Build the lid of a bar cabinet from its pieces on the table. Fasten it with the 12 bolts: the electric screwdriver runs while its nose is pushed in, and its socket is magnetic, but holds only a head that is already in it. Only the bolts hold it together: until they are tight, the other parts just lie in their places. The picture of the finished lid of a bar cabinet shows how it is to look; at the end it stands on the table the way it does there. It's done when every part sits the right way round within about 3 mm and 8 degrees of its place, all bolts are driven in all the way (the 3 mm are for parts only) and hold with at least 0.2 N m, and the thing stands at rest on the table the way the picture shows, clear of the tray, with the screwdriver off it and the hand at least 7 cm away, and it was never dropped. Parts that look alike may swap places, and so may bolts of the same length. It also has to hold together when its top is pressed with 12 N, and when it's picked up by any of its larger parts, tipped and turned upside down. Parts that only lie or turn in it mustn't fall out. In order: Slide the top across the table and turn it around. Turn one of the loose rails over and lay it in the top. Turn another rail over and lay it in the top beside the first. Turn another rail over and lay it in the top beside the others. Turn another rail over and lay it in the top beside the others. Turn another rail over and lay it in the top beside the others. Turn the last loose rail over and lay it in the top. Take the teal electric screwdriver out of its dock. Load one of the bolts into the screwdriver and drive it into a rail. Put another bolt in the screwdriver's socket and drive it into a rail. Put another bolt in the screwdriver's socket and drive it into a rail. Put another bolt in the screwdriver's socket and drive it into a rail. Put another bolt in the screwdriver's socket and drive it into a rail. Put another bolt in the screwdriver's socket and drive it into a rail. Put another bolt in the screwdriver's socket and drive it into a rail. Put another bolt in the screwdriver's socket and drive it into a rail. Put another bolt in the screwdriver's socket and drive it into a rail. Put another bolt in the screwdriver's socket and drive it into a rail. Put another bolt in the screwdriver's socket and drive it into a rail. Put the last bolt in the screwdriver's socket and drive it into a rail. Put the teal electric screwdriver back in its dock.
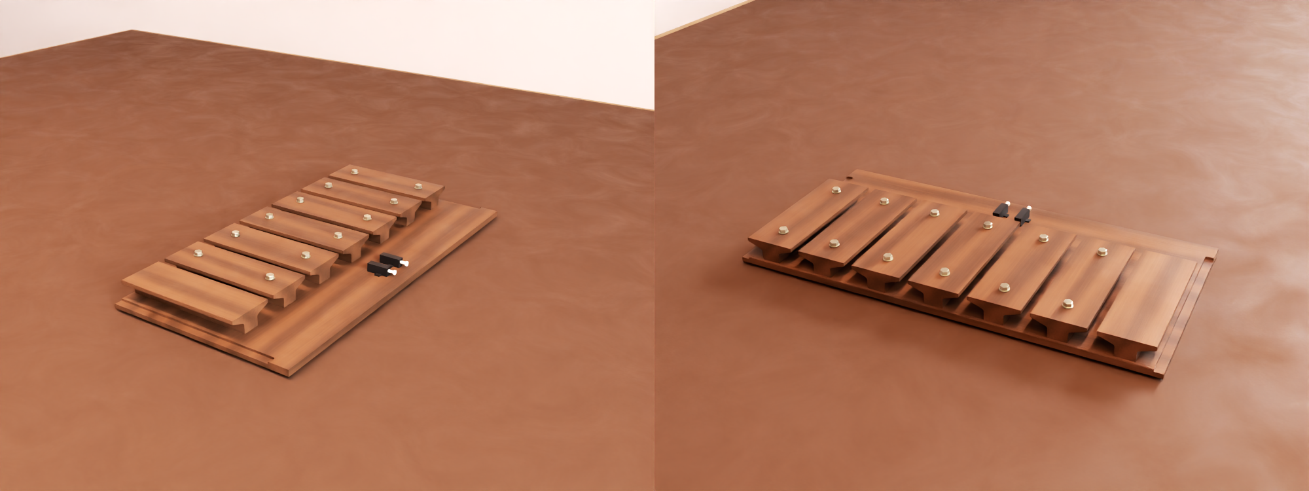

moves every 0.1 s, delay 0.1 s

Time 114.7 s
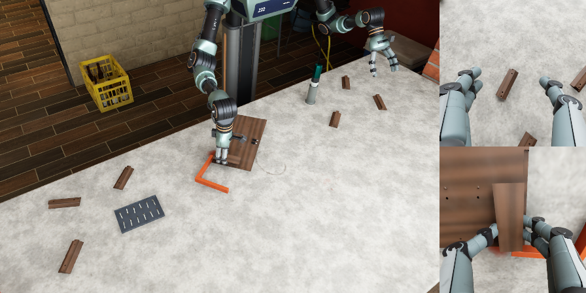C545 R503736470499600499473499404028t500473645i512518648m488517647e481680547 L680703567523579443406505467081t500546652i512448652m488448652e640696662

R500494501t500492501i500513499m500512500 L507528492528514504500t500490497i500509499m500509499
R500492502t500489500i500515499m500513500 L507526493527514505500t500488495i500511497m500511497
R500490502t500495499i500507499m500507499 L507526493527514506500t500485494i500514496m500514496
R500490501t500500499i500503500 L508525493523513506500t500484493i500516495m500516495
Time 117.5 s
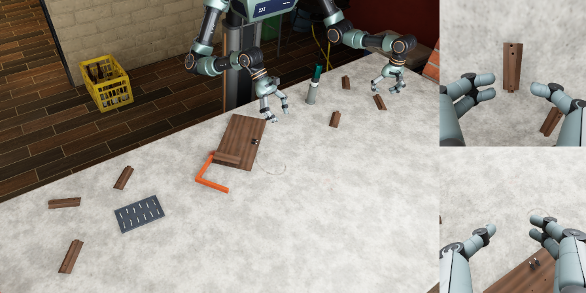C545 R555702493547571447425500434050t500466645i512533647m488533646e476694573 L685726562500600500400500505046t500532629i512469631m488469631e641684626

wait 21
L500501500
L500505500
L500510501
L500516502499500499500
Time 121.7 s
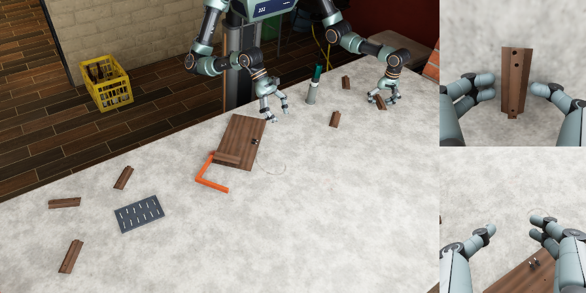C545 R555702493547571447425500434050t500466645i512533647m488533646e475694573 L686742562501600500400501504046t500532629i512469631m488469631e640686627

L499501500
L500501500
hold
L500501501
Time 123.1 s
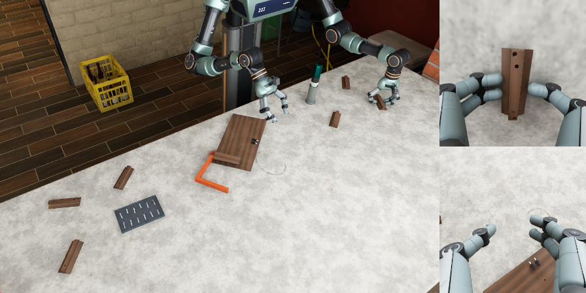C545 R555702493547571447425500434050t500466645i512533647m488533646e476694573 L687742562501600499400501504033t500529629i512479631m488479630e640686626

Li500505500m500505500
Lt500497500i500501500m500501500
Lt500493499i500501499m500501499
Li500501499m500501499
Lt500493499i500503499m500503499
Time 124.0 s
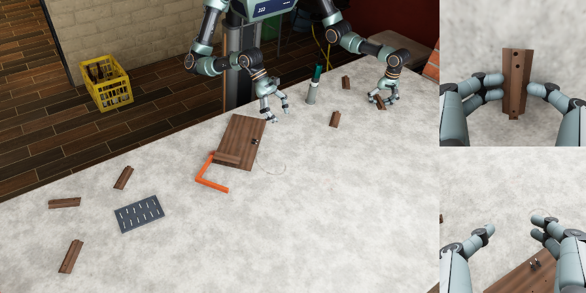C545 R557702494550570449428501430055t500463645i512536647m488536646e476695574 L686742562500600500400500504030t500528630i512480631m488480631e640686626

R523510516502482492500t500495500i500505500m500504500 L500493501t500493497i500506498m500506498
R526511520502475489500t500490500i500510500m500510500 L500489501t500492497
R528512521502470487500t500496500i500504500m500504500 L498485500i500507497m500507497
R527512519501469484500t500488500i500512500m500512500 L494481498499499502500t500491496
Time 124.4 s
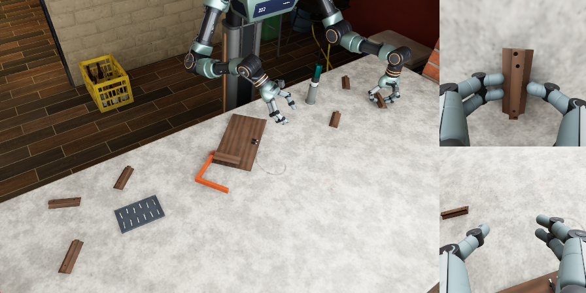C545 R568707502572563472455512411075t500453646i512545647m488545647e475695574 L686738562501600500400501504030t500528630i512481631m488480631e640686627

R528512518500468482500t500484500i500517500m500518500 L487477494497498505500t500490496i500508497
R528511517499468480500t500482500i500520500m500520500 L476477490493495511500i500508496m500508496
R528510517499469479500t500487500 L465482486490493517500
R527512517498472479500t500491499 L460488485489491522500t500490495
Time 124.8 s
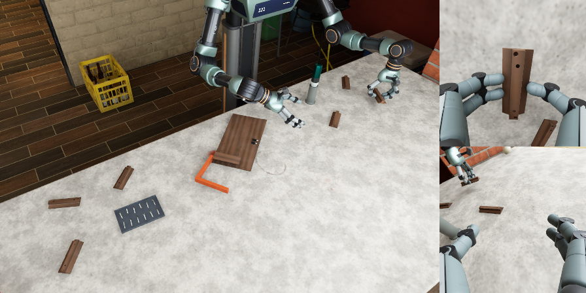C545 R580712509591541509502517401112t500436646i512565647m488564647e485697571 L677730558487599491401487499030t500528630i512481631m488481631e640686627

R528513517498473478500t500495500 L459490484488490525500m500508497
R529512518498476478500m500501500 L462492484489490526500
R529509518498479479500t500499500 L466495485490491525500
R528508518499483482500t500501500 L468496486491492525500t500489495i500508497
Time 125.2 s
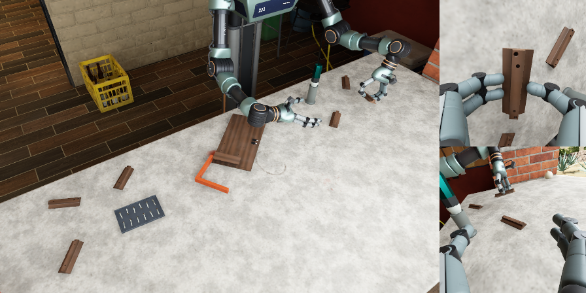C545 R592716517591513540539508408119t500431646i512567647m488567647e504696565 L661726550458586473412454491030t500528630i512481631m488481631e640688630

R530506519499486486500 L465495487490492528500
R526504517499492492500 L464494487490492530500
R519501513499496496500 L462494486491492531500
R510500507 L460495485492493531500
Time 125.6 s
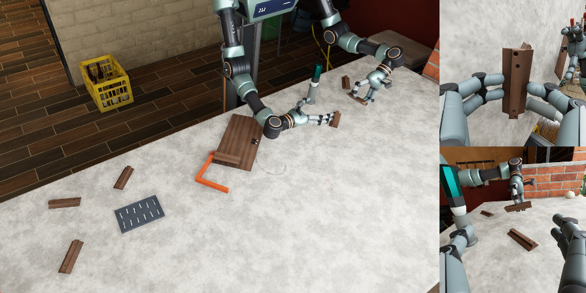C545 R603718524585500552552500415118t500432646i512567647m488567647e518692561 L646724544431559457439421490030t500527630i512481631m488481631e638690633

R503499503 L456495483492494532500
L455495481493495531500
L456495481494497529500
L459495483495498524500
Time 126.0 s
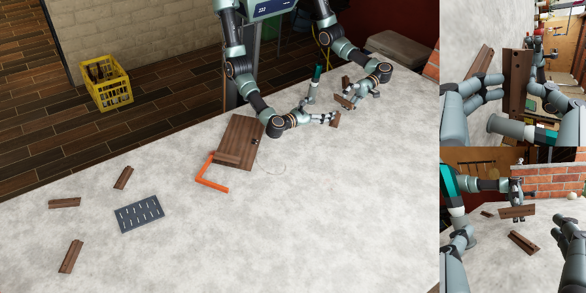C545 R604718524585500552552500415118t500432646i512567647m488567647e519692561 L629721537418525449474404494029t500527630i512481631m488481631e634692632

L465495487496499519500
L473496491497499512500
L482497495498500507500
L490498498499500503500
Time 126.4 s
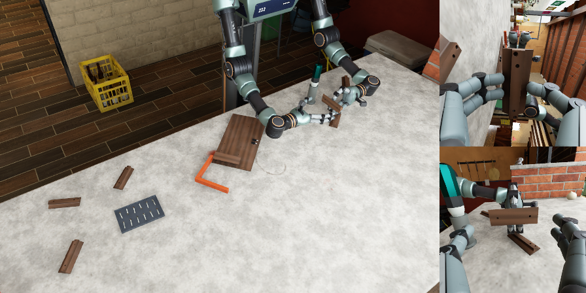C545 R604718524585500552552500415118t500432646i512567647m488567647e519692561 L616719531415501447499400499029t500527630i512481631m488481631e626692626

hold
L499499501
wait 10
R500499501
R503499503
R506500505
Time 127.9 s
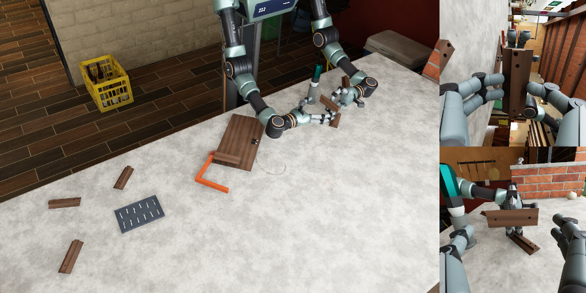C545 R604718524585500552552500415118t500432646i512567647m488567647e519692561 L615719531415500447500400500029t500527630i512481631m488481631e626692626

R511500508
R515500510500501500500
R518499512
R517500512 Lt500489494
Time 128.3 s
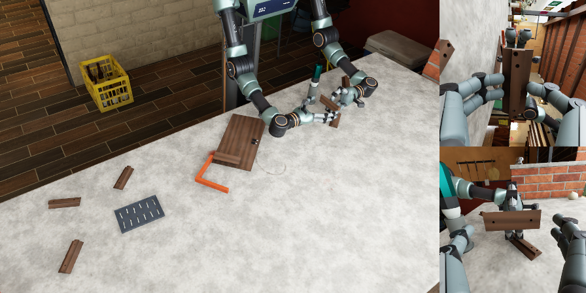C545 R608718527586500552552500414118t500432646i512567647m488567647e521692563 L615719531415500447500400500029t500527630i512481631m488481631e626692626

R513499510
R508499506
hold
hold
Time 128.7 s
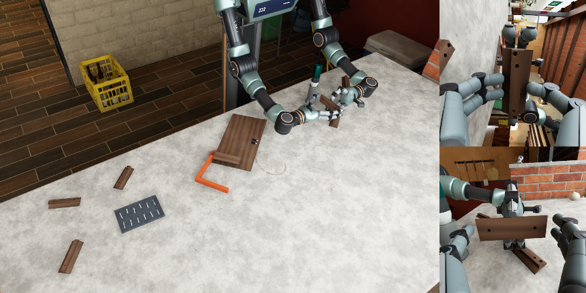C545 R614719530586500551551500414118t500432646i512567647m488567647e524693565 L615719531415500447500400500029t500527630i512480632m488480632e626692626

R499499501
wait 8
Rt500505500i500496500m500496500
hold
Rm500496500
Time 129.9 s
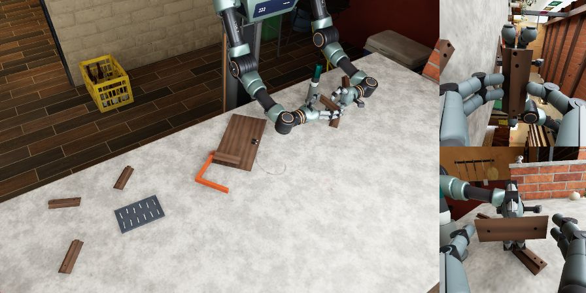C545 R614719530586500551551500414111t500436646i512564647m488564647e524693565 L615719531415500447500400500029t500527630i512480632m488480632e626692626

Rt500502500i500497500m500496500
Rt500502500i500497500m500496500
Ri500497500m500496500
Rt500503500i500497500m500496500
Rt500503500i500496500m500496500
Rt500503500m500496500
Rt500498500i500496500m500501500
Ri500496500m500501500
Rt500503500i500499500m500498500
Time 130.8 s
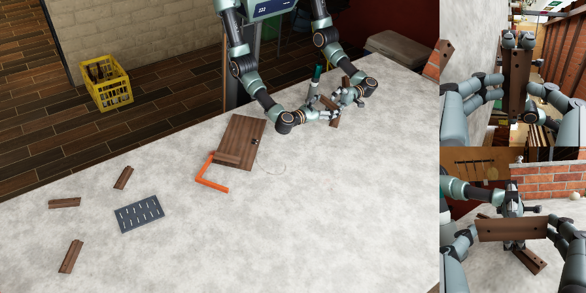C545 R614719530586500551551500414101t500439646i512557647m488557647e524693565 L615719531415500447500400500029t500527630i512480632m488480632e626692626

Ri500499500m500497500
Rt500505500m500496500
Ri500497500
Rm500496500
Rt500505501i500495501m500495501 Lt500492496i500506497m500506497
Rt500509501i500493501m500492501 Lt500497499i500502499m500502499
Rt500513501i500490501m500490501 Lt500501500i500499500m500499500
Lt500503500i500498500m500498500
Rt500513501i500490501m500489501 Lt500504500i500496500m500496500
Lt500507500i500490500m500490500
Li500489499m500489499
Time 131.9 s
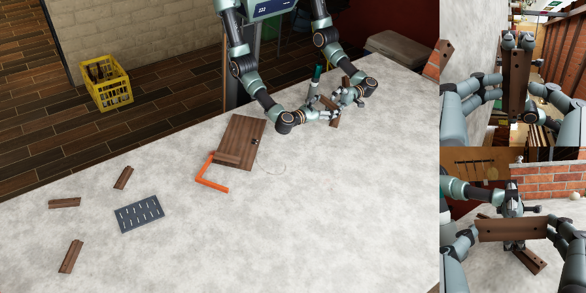C545 R614719531586500551551500414098t500441645i512556647m488556647e524693565 L615719531415500447500400500037t500531630i512477632m488476632e626692626

Lt500503500m500492499
Li500496499
Lt500499500
hold
hold
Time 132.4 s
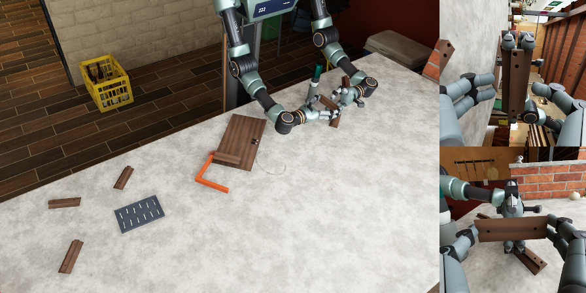C545 R614719530586500551551500414098t500441646i512556647m488556647e524693565 L615719531415500447500400500047t500533630i512469631m488469631e626692626

L500499502
L503498504
L506498506
L510498508
L511498508
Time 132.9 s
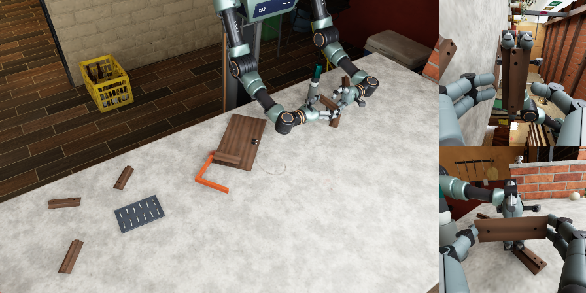C545 R614719530586500551551500414098t500441646i512556647m488556647e524693565 L617719532415501447500400500047t500533630i512469631m488469631e626692627

L508498506
hold
hold
hold
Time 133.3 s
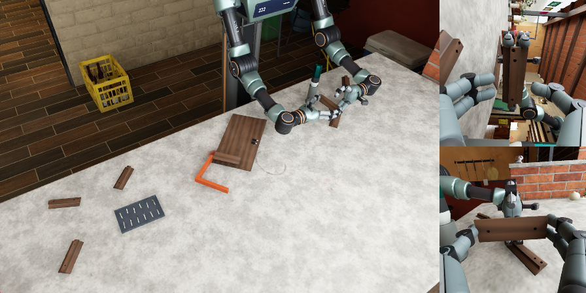C545 R614719530586500551551500414098t500441646i512556647m488556647e524693565 L619719534415500447500400500047t500533630i512469631m488468631e628692628

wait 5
L499499501
hold
hold
R499498500 L502499502
R495498498 L508500507
R489499494499500501500 L514500511
R481499490498500502500 L514500511
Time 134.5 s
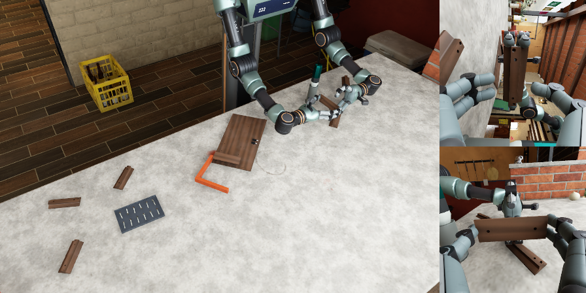C545 R613718530586500551551500414098t500441646i512556647m488556647e523693564 L622719536415501447500400500047t500533630i512469631m488468631e630692629

R472499486496500503500 L513499509
R462501482491500505500 L517497512499498498500
R456502480488499508500 L524495517499496494500
R457502481486499509500 L529492520499491487500
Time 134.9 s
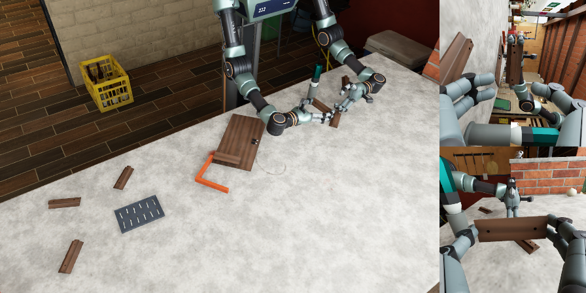C545 R603719524586507551551497414098t500441645i512556647m488556647e517694563 L627719539416501446499400500047t500533630i512469631m488468631e633692631

R462501484486498509500 L530490520498488482500
R461501483484498511500 L530488521497486477500
R459499481482497513500 L529487522498485474500
R457500480480496514500 L527485521499485471500
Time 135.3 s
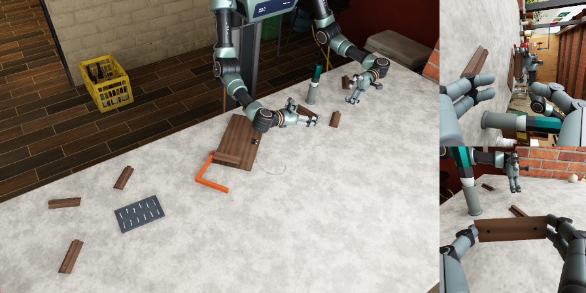C545 R586721516582530549554487417098t500441646i512556647m488556647e505693560 L640716547427519434475403500047t500533630i512469631m488468631e635697648

R457501480479494515500 L525485521500486469500
R455502479478493517500 L525485520501487468500
R454501478478492517500 L525487519503488468500
R453502478478492518500 L525487518505489468500
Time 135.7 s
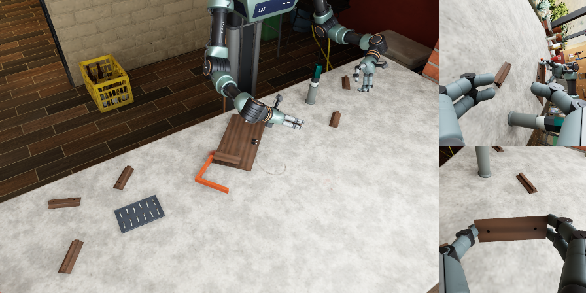C545 R565722506566564539566476429098t500441646i512556647m488556647e492689555 L653711556461548421433427489047t500533630i512469631m488468631e638696672

R454502479479491518500 L525487517506490468500
R453502480480490519500 L527485518508490468500
R453503480482490519500 L529485519510491468500
R454504480483490518500 L529486519511492472500
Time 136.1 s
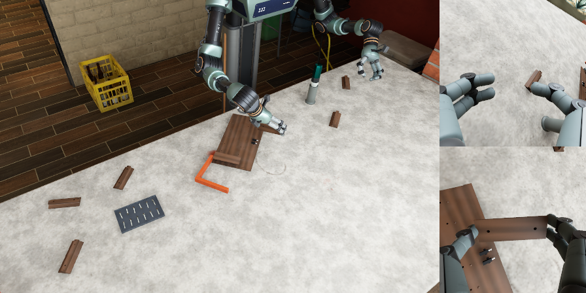C545 R545724497542587524581476446098t500441646i512556647m488556647e485686553 L665706563498565424410465473047t500533630i512469631m488468631e640695677

R453504478484490518500 L529487518510493477500
R455503479486491517500i500491500 L523491514508495484500
R455502480488492516500 L517494510505497490500
R458502482491493514500 L509497506503499495500
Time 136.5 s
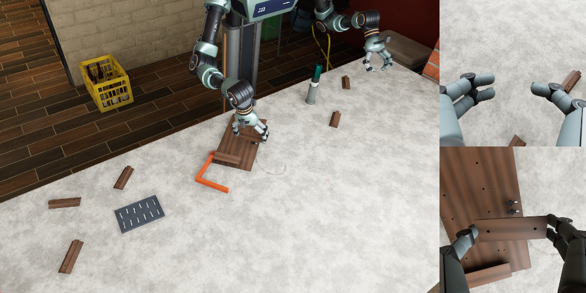C545 R525726487517598508592488462098t500441645i512556647m488556647e480684552 L676702569525571434407497463047t500533630i512469631m488468631e641694677

R464502485493494511500
R472501488495496508500
R481500492497498505500
R490498496
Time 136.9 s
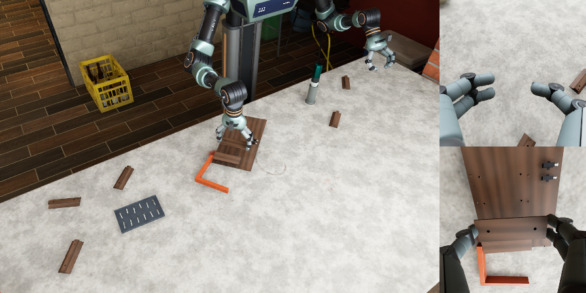C545 R512727481503600501595497469098t500441645i512556647m488556647e477682552 L678701570527571435407500462047t500533630i512469631m488468631e642694677

R497498500
hold
hold
L500499501
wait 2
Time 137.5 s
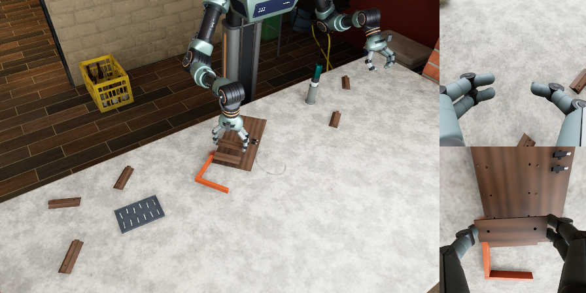C545 R510727480501600500595499469098t500441646i512556647m488556647e476682552 L678701570527571435407500462047t500533630i512469631m488468631e642694677

hold
hold
Rm500490500
hold
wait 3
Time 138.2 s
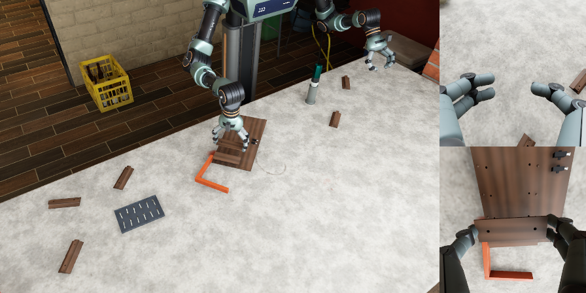C545 R510727480501600500595499469098t500441645i512555647m488555646e476682552 L678701570527571435407500462047t500533630i512469631m488468631e642694677

Rm500490501
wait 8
R500500501
R500503501500499500500
R500506502
R500512502501500499500
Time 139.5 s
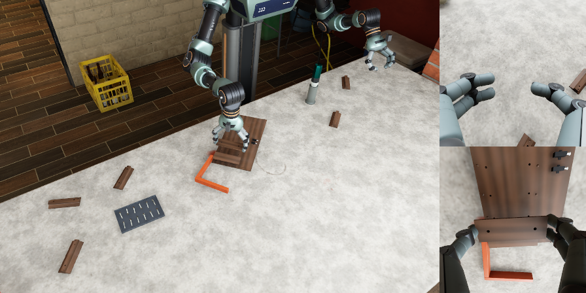C545 R510728480501600500595499470098t500441646i512556647m488556646e476682552 L678701570527571435407500462047t500533630i512469631m488468631e642694677

R500517501502500499500
R499515500
R499509501
R500503501
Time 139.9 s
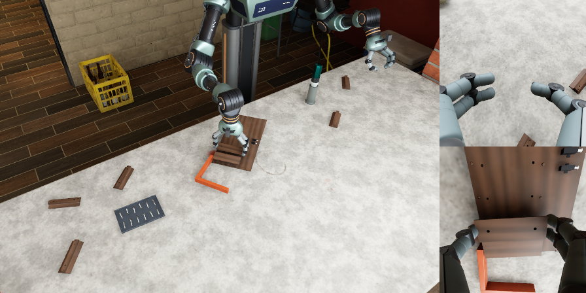C545 R510734480502600502595499470098t500441646i512556647m488556646e478683553 L678701570527571435407500462047t500533630i512469631m488468631e642694677

hold
hold
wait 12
R500499501500500499500
R500500501
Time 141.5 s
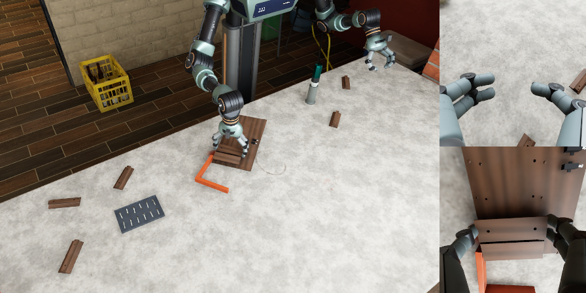C545 R510735480502600502595499470098t500441646i512556647m488556646e478683553 L678701570527571435407500462047t500533630i512469631m488468631e642694677

R500500502500500499500
R500501502
hold
R499500501
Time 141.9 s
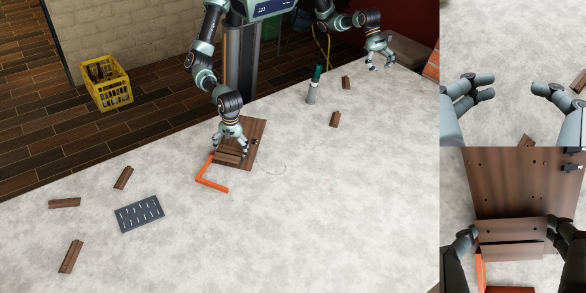C545 R510736481503600502595497470098t500441645i512556647m488556646e478683553 L678701570527571435407500462047t500533630i512469631m488468631e642694677

R499500501
hold
hold
hold
R500500501t500513501i500490501m500489501
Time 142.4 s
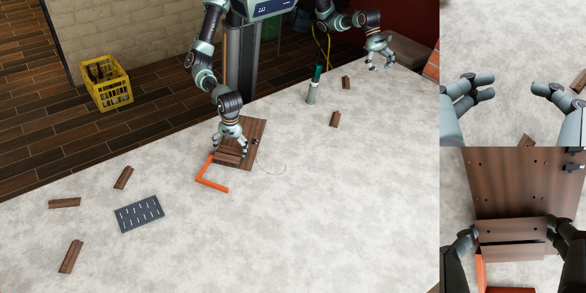C545 R510736481503600502595498470095t500443646i512555647m488555647e477683553 L678701570527571435407500462047t500533630i512469631m488468631e642694677

hold
hold
Ri500491501
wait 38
Rt500509500i500494500m500493500
Rt500503500i500498500m500498500
R500499501t500499500i500501500m500501500
R499498501t500498500i500502500m500502500
R499497501t500497500i500504500m500503500
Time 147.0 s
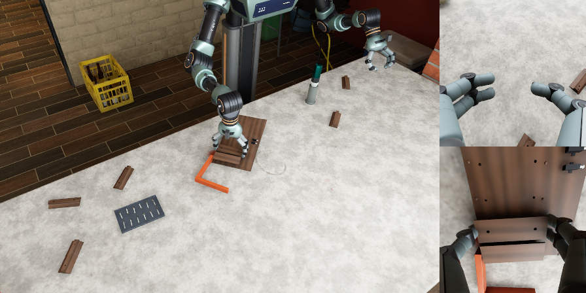C545 R510736481503600502595497470098t500441645i512555647m488555646e477683553 L678701570527571435407500462047t500533630i512469631m488468631e642694677

R499496501t500496500i500505500m500505500
R499494501t500494500i500507500m500508500
R499489501m500506500
R499487500t500498500
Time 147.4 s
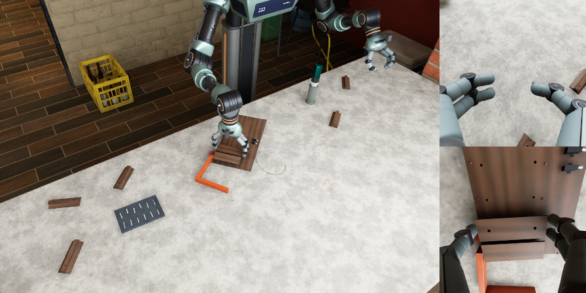C545 R510734481503600502595497470109t500436645i512561647m488562647e476683553 L678701570527571435407500462047t500533630i512469631m488468631e642694677

R500490500
hold
hold
hold
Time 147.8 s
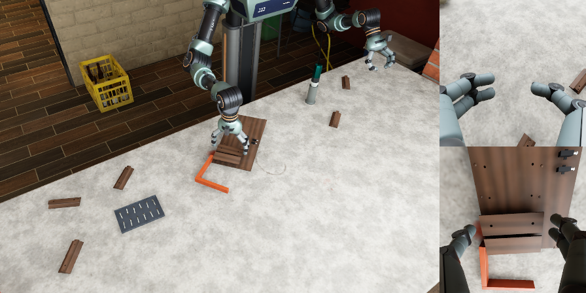C545 R510731481503600502595497470112t500435645i512563647m488563647e476682552 L678701570527571435407500462047t500533630i512469631m488468631e642694677

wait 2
R500496501 L500496501
R500489501e502490499 L500490501e500490500
R499481501e502481499 L500481501e499481500
R499474501e502473500 L500474502e498473500
R499471502e502470500 L499470502e499470500
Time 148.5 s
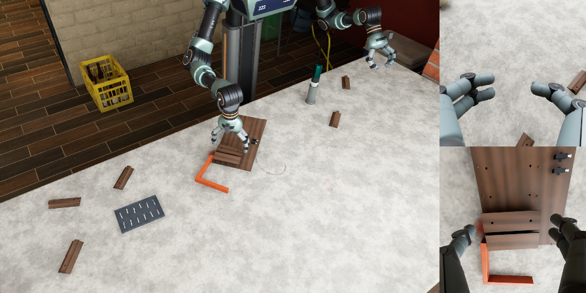C545 R510726481503600502595497470112t500435645i512563647m488563647e476676552 L678696570527571435407500462047t500533630i512469631m488468631e642688677

R500467501e502467500 L500468501e499467499
R500466501e503464500 L500467500e497465499
R500469501e503464501 L500469501e495464500
R500473501e504466502 L500473501e493466501
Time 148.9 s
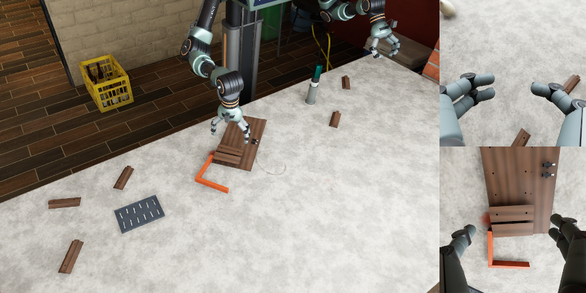C545 R510715481503600502595497470112t500435645i512563647m488563647e475668552 L678685570527571435407500462047t500533630i512469631m488468631e643679676

R500481501e505472502 L500481501e492472501
R500489501e505480502 L500489501e491480500
hold
hold
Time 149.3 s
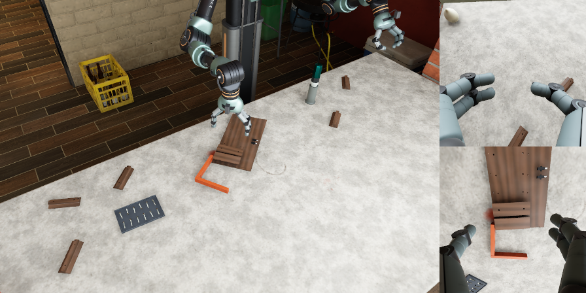C545 R510706481503600502595497470112t500435645i512563647m488563647e476657552 L678676570527571435407500462047t500533630i512469631m488468631e642669677

hold
hold
hold
L499498501
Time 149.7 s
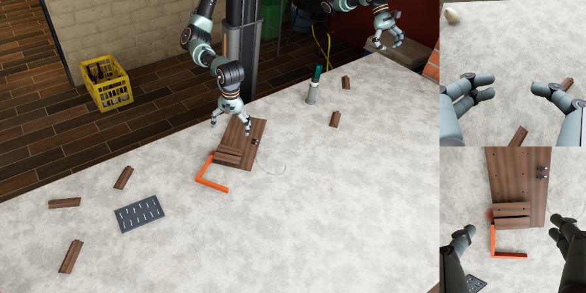C545 R510707481503600502595497470112t500435645i512563647m488563647e476657552 L678677570527571435407500462047t500533630i512469631m488468631e642669677

L499499502i500501500m500501500
L498503503502501500500t500498499i500502499m500502499
L496508507504502500500t500496499i500504499m500504499
L493515512508504499500t500499500i500499500m500500499
L490523518513507499500i500499500m500499500
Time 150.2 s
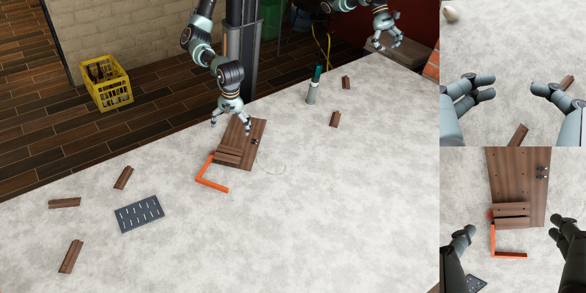C545 R510707481503600502595497470112t500435645i512563647m488563647e476657552 L677678571526573437407501463044t500532629i512470630m488470630e641669677

L486531523517510499500i500498501
L484537525519511500500t500501500m500499501
L483540526520512501500
L483540527520513501500
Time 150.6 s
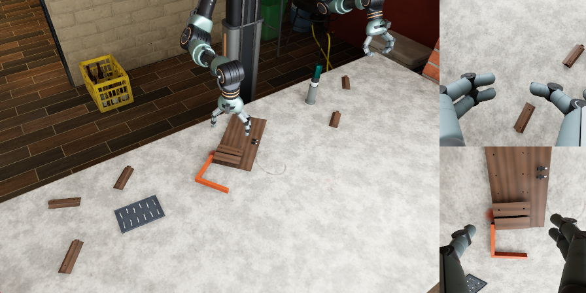C545 R510706481503600502595497470112t500435645i512563647m488563647e476657552 L671693581519587454403510479045t500532630i512469631m488469630e634673677

L483540527520514502500
L483540526520514503500
L483538525520514504500
L484536525518513504500
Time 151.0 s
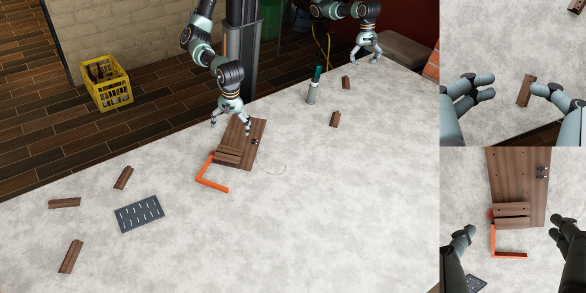C545 R510706481503600502595497470112t500435645i512563647m488563647e476657552 L665708591510596474401510499046t500532630i512469631m488469631e628675675

L487533523515512504500
L489529520513510504500
L493520514509507503500
L496511508505504502500
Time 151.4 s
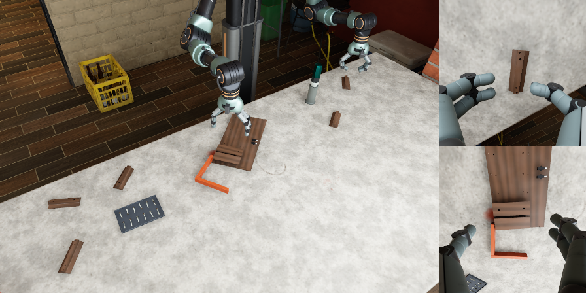C545 R510707481503600502595497470112t500435645i512563647m488563647e476657552 L659723601502600495402502518046t500532630i512469631m488469631e621678672

L499505503
L500501501
hold
hold
